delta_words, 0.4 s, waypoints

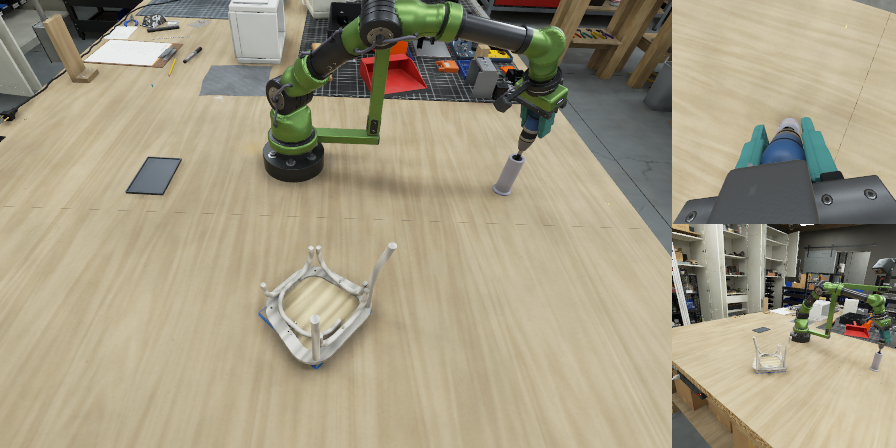R 482 457 747, 39 90 21, 49 -1 -87, 38. Camera 656, 3 73 68, 100 -3 0

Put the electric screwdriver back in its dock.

R right 1 down 29 tipaway 0 close 9
